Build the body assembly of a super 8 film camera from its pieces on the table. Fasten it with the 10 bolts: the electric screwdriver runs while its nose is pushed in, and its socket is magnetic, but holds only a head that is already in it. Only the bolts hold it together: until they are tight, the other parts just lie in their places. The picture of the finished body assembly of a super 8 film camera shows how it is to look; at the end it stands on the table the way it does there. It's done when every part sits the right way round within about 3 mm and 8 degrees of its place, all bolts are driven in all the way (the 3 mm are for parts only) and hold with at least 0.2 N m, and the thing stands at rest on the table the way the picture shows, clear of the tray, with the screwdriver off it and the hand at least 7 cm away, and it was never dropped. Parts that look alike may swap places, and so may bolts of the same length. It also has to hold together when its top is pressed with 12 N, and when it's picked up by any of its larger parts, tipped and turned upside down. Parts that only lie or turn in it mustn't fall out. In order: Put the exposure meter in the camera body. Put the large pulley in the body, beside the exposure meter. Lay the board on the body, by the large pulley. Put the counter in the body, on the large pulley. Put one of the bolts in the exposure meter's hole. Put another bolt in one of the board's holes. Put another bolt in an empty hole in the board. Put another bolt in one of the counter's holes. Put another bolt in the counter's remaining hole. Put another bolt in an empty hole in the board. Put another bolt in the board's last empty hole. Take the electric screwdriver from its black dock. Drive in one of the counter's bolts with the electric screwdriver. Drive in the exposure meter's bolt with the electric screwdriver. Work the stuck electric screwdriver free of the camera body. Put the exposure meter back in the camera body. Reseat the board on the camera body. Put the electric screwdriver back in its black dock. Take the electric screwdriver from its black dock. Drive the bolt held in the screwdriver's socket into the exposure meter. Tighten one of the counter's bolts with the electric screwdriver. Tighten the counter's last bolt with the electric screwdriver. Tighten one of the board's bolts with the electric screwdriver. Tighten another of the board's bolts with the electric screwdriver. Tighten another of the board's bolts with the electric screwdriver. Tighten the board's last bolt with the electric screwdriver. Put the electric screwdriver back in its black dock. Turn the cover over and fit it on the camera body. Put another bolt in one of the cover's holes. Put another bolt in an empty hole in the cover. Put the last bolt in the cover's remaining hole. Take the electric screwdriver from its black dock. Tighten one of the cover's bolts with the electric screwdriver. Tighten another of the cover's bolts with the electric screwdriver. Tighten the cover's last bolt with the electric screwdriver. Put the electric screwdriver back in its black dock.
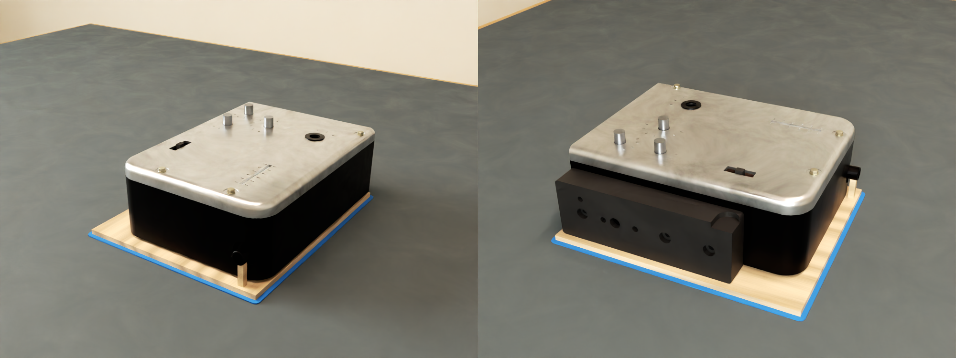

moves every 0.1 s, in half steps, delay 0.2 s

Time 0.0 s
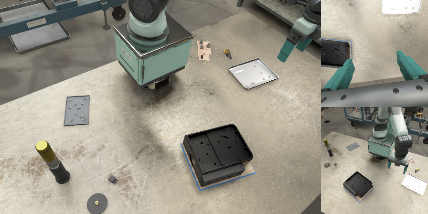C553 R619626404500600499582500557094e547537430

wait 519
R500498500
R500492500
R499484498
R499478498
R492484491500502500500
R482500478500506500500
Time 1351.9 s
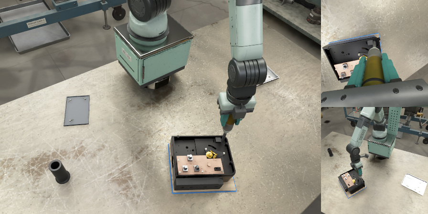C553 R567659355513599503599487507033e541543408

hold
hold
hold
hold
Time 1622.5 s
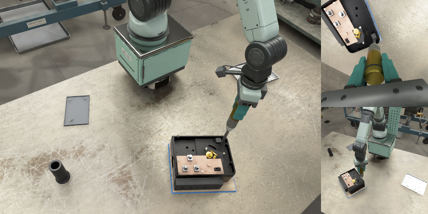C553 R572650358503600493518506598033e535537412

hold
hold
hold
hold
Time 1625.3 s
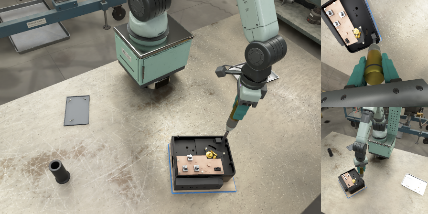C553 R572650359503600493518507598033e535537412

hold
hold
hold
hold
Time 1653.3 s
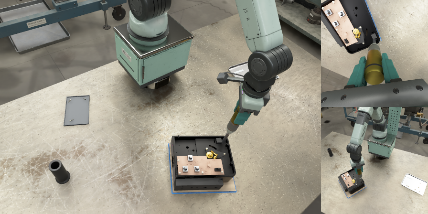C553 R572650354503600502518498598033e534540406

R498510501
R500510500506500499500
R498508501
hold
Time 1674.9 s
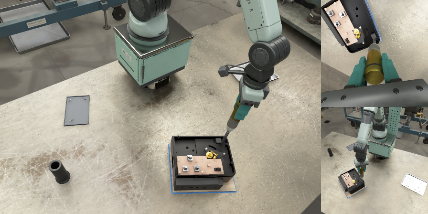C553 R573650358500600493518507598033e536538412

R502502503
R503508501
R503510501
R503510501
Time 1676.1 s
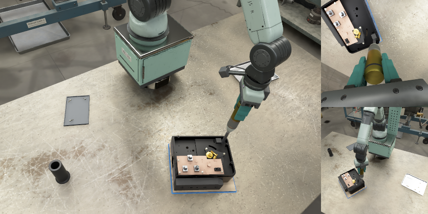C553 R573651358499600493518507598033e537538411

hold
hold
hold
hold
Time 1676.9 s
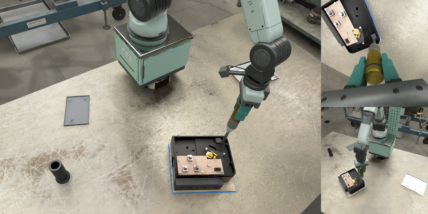C553 R573651358499600493518507598033e537538411

R502498503
hold
R501500502500500504500
R501504502
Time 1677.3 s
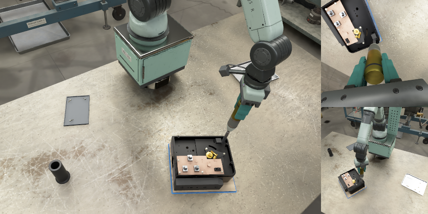C553 R573650358499600493518507598033e537538412

R501508502
R501512502
R501512502
hold
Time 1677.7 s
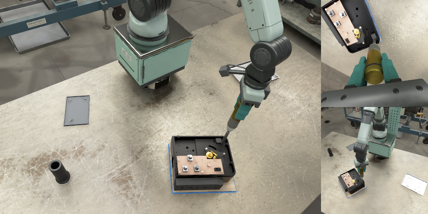C553 R573650358499600493518507598033e537538412

hold
hold
hold
hold
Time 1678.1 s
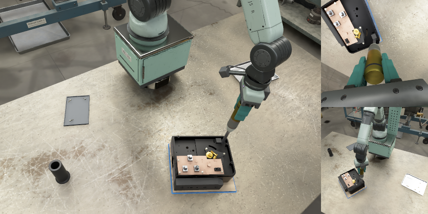C553 R573651358499600493518507598033e537538411

hold
hold
hold
hold
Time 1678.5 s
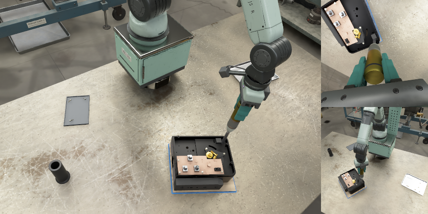C553 R573651358499600493518507598033e537538411

hold
hold
hold
R501506502
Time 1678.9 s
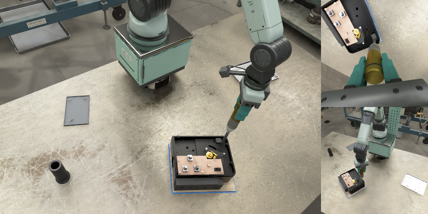C553 R573651358499600493518507598033e537539411

R500500504498500504500
R500498504
R499498503
R499500503499500503500
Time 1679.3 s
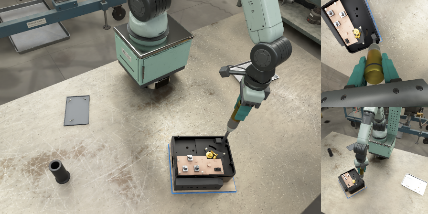C553 R573650359499600492518508598033e537538412

hold
R501502502498500504500
R501508502
R501512502
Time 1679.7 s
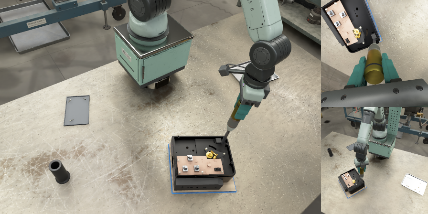C553 R573650359500600492518508598033e536538412

R501512502
R501510502
hold
hold
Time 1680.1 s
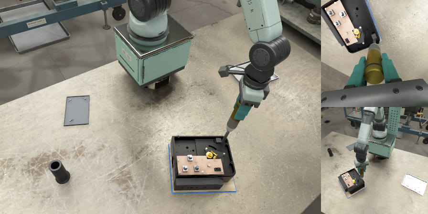C553 R573651359500600492517508598033e537538412

hold
hold
hold
hold
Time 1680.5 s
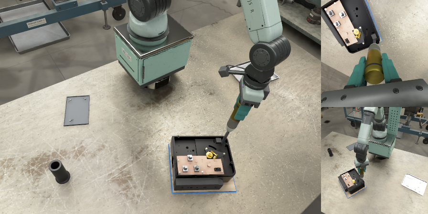C553 R573651359499600492518508598033e537538412

hold
hold
hold
hold
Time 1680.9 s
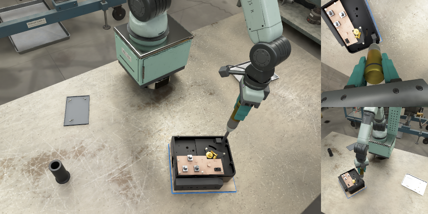C553 R573651359499600492518508598033e537538412

hold
hold
R501502502
R503498501500500504500
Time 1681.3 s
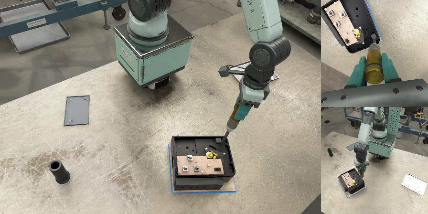C553 R573651359500600492518508598033e537538412

R503498501
R501500502
R501500502
R501502502
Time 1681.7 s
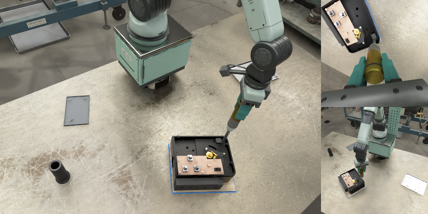C553 R574650358499600493518507598033e537538412

R501506502
R501510502
R500512500
R500512500500500504500
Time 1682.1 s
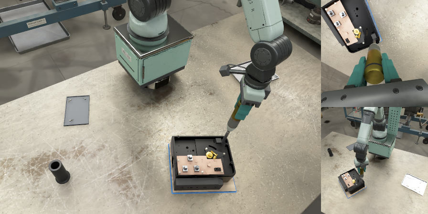C553 R573650358499600493518507598033e537538412

hold
hold
hold
hold
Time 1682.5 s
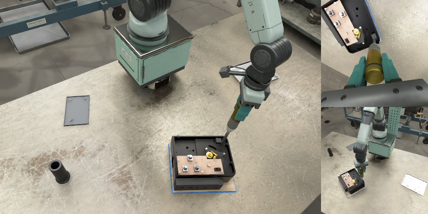C553 R573651358499600493518507598033e537539411

hold
hold
hold
hold
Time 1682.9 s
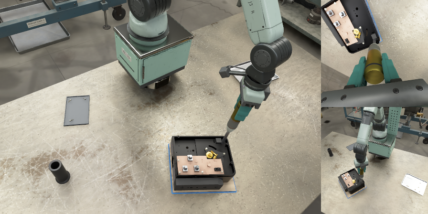C553 R573651358499600493518507598033e537539411

hold
hold
hold
hold
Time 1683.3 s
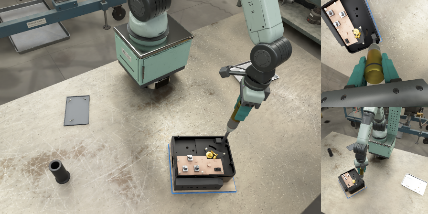C553 R573651358499600493518507598033e537539411

R498504501499500503500
R497500499500500500500
R497498499502500499500
R497496499
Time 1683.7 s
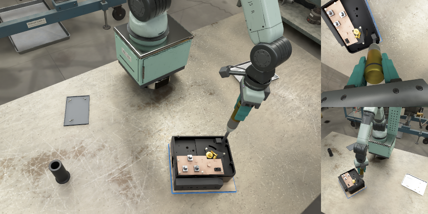C553 R573650358500600493518507598033e536538411

R498498501500500500500
hold
hold
hold
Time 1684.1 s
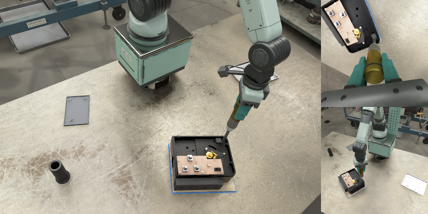C553 R573650358501600494518506598033e535538411

hold
hold
hold
hold
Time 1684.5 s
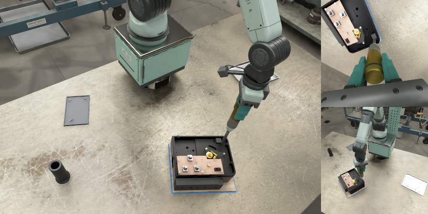C553 R573650358501600494518506598033e535538411

hold
hold
hold
hold
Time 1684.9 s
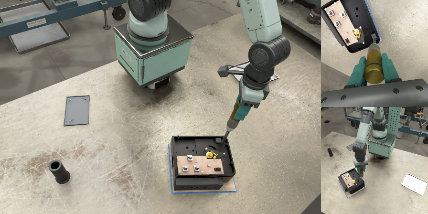C553 R573650358501600494518506598033e535538411

hold
hold
hold
hold
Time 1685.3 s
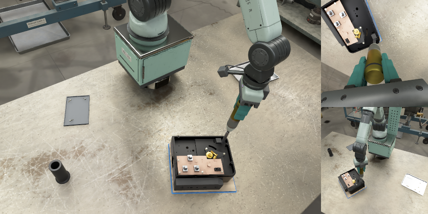C553 R573650358501600494518506598033e535538411

hold
hold
R498502501500500500500
R498502501497500499500
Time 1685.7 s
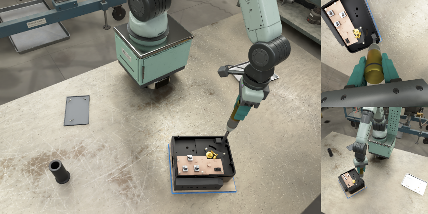C553 R573650358501600494518506598033e535538411

R497500502496500498500
hold
hold
R499500498
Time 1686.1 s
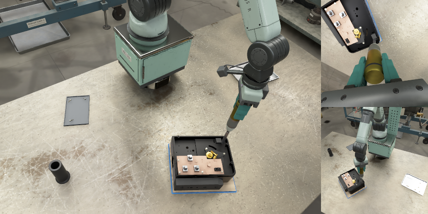C553 R572650358502600493518507598033e535537412

hold
hold
hold
hold
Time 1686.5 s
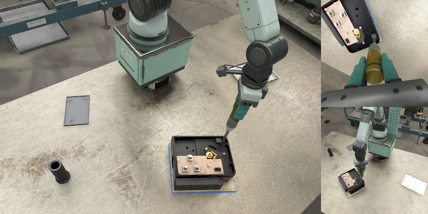C553 R572650358502600493518506598033e535537411

hold
R500500500497500499500
hold
hold
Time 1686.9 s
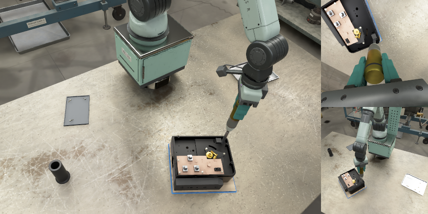C553 R572650358502600493518507598033e535537412

hold
hold
hold
hold
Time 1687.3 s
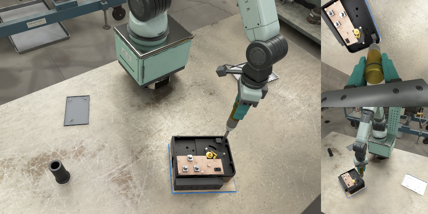C553 R572650358502600493518507598033e535537412

hold
hold
hold
hold
